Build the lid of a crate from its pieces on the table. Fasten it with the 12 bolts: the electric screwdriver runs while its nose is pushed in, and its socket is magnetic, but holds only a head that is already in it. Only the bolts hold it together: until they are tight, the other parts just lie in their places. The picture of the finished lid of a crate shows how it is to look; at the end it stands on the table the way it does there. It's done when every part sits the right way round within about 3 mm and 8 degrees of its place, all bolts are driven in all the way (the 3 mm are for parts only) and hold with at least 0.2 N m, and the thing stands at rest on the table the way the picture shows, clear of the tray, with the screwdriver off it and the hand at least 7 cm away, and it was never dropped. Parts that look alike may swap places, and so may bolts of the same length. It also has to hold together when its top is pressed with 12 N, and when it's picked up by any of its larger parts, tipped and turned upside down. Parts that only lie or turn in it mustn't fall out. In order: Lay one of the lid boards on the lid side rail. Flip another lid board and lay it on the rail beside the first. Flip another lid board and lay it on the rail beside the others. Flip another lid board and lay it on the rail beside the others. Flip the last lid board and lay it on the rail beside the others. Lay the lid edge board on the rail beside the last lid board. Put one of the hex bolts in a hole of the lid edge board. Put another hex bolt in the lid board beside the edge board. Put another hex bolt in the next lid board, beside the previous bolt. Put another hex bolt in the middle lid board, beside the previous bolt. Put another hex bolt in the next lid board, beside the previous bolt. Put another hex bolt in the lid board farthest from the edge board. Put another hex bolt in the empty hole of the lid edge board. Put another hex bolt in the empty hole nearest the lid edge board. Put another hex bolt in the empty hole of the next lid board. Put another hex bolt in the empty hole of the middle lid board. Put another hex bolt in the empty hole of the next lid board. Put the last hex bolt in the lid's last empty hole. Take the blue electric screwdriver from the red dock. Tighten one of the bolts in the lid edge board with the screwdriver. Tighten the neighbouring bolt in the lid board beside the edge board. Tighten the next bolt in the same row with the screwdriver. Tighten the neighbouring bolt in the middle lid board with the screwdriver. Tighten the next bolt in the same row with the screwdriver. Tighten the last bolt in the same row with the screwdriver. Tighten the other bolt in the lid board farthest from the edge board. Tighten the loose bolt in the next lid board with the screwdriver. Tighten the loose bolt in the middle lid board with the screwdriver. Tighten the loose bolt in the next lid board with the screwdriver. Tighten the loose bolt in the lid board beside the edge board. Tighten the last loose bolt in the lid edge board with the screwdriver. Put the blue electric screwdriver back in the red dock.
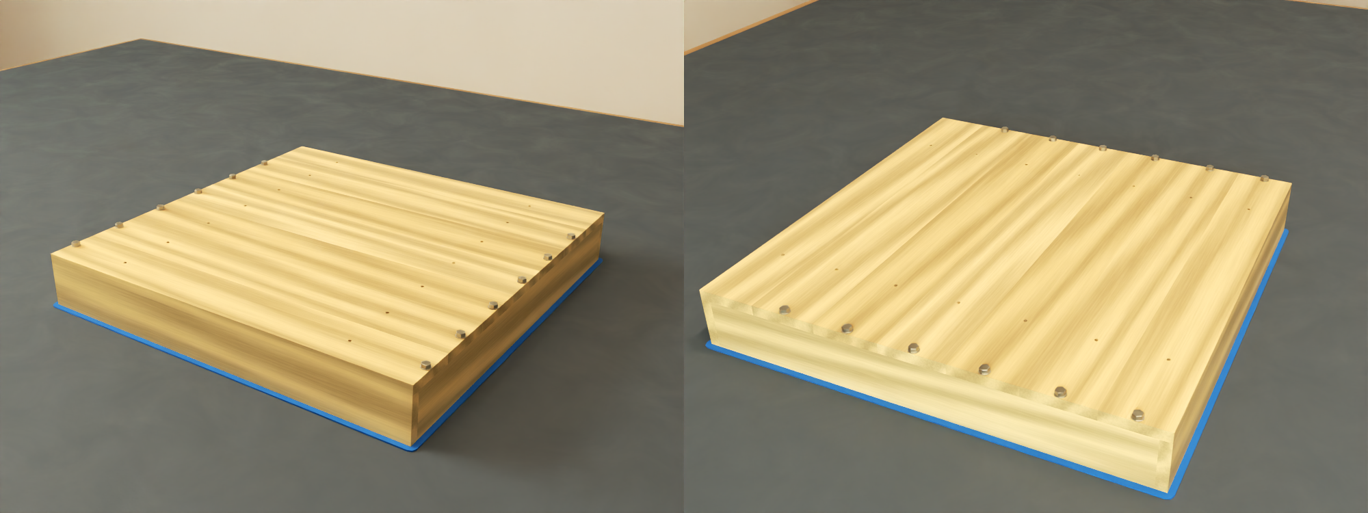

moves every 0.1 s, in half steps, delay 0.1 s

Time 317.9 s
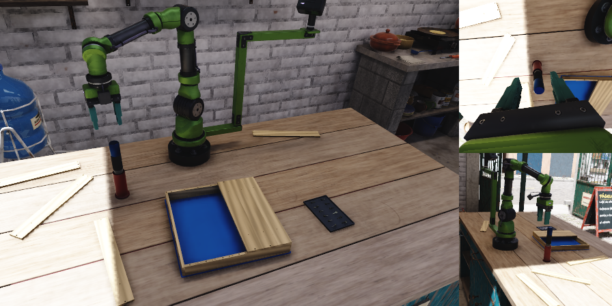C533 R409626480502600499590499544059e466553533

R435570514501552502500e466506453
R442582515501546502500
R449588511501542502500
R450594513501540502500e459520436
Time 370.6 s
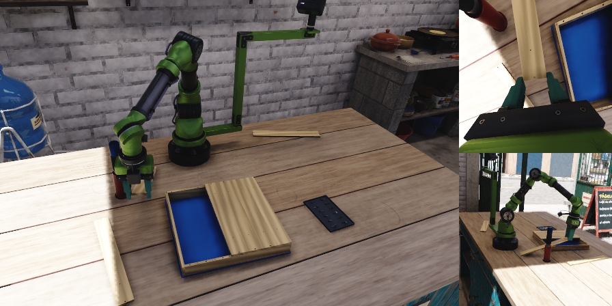C533 R443658434499600510599500513045e473565492

R502574474486500499500
R501566481488500499500
R502556487
R502546492
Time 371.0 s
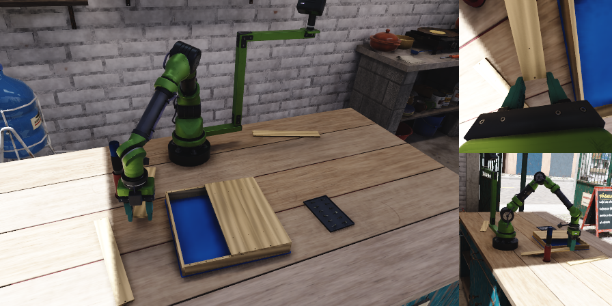C533 R443674429500600501599500513045e472570485

R502536495
R501530497
R502524499
R500518500
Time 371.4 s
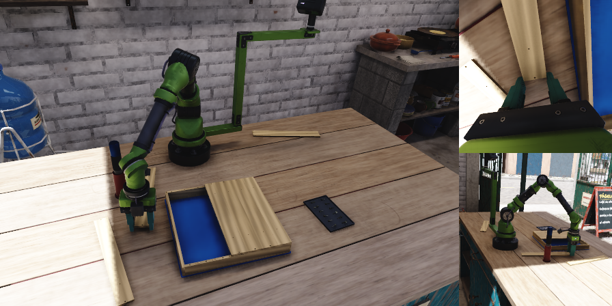C533 R444682428500600501599500513045e472574480

R500512500
R499508498
hold
R500506500498500501500
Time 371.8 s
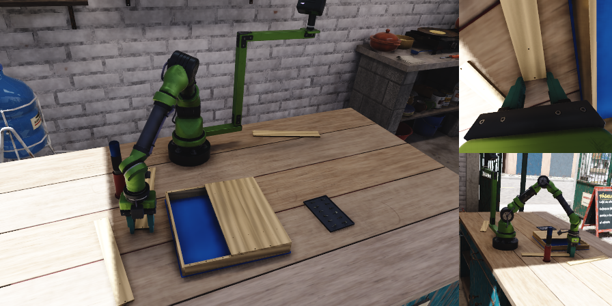C533 R444683428500600501599500513045e471575479

hold
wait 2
R500506500500500500515
hold
hold
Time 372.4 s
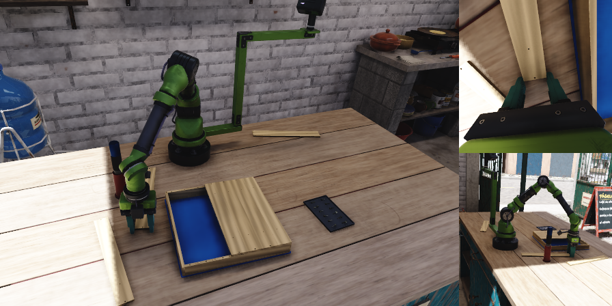C533 R444684428500600501599500513045e471575479

hold
hold
hold
hold
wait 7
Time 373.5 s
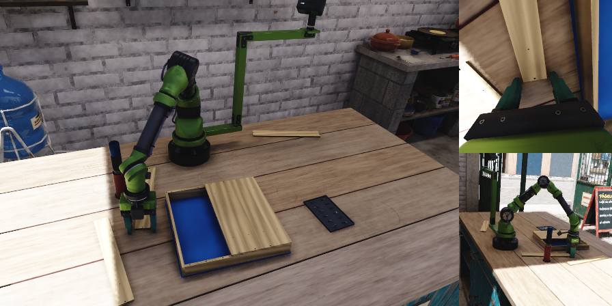C533 R444684428500600500599500513060e471575479

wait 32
R500498500
R501492502
R498486510
R496482522
R494480540
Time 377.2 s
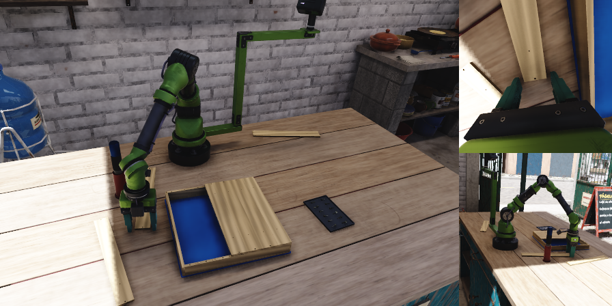C533 R443682430500600500599500513060e471574480

R493478558
R493480567
R492486566
R492490554
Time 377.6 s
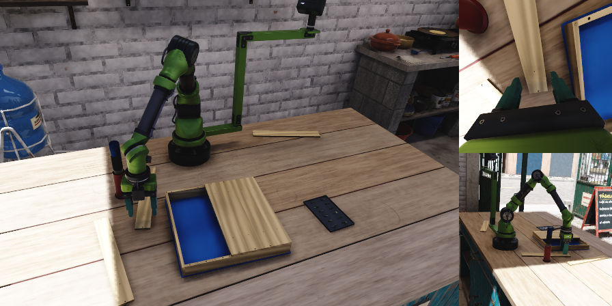C533 R442678442500600500599500513060e470567489

R494494535
R497498520
hold
hold
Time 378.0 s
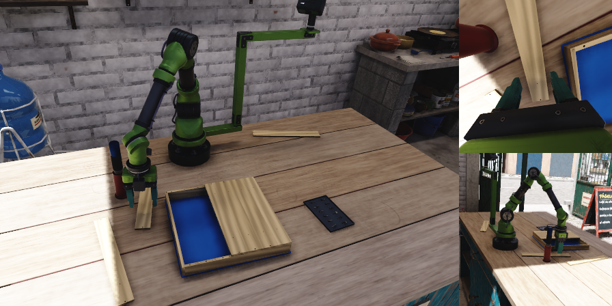C533 R441677449500600500599500513060e469563494

hold
hold
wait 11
R501508502
R500516504
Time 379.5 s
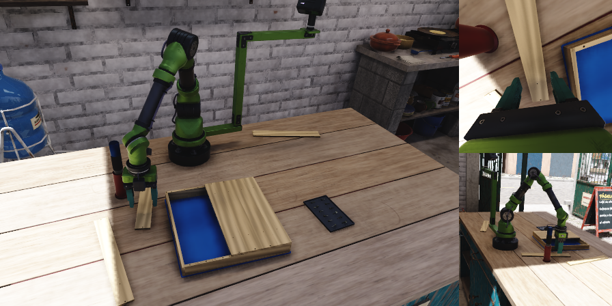C533 R441677449500600500599500513060e469563494

R498526505
R498530505
R500524504
R501514502
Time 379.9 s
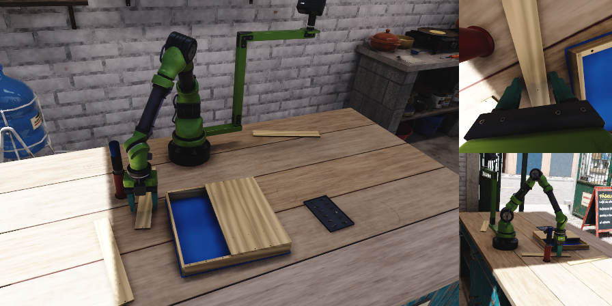C533 R441682450500600500599500513060e469565492

R500506500
hold
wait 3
R500500500500502500460
R500500500500502500460
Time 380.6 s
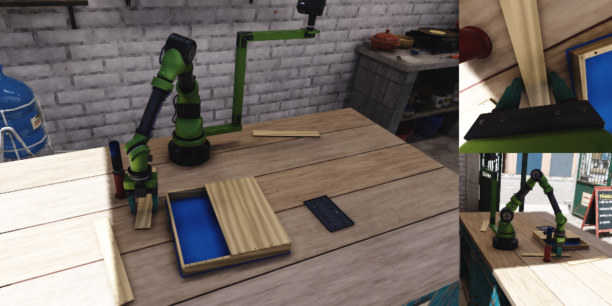C533 R441684450500600500599500513060e468566490

R500500500500500500460
hold
R500500500500500500460
R500500500500500500490
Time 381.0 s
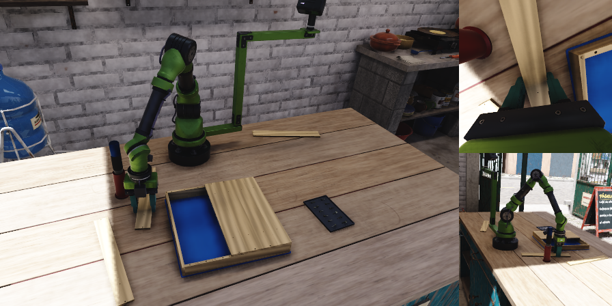C533 R441684450500600500599500513044e468566490

R500500500500500500490
R500500500500500500490
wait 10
R500498500
R500492500
R502482499
R509468495
R518454488500498500500
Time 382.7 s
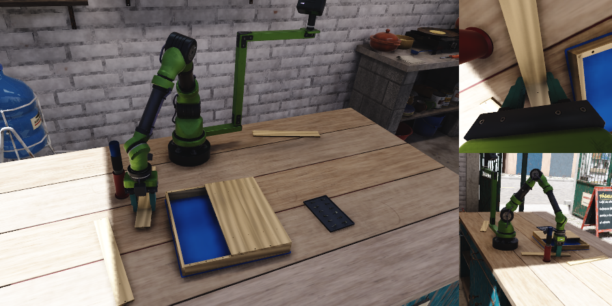C533 R441682450500600500599500513044e469565492

R533444480500496500500
R548442472501496497500
R564450463501494497500
R575464458500494496500
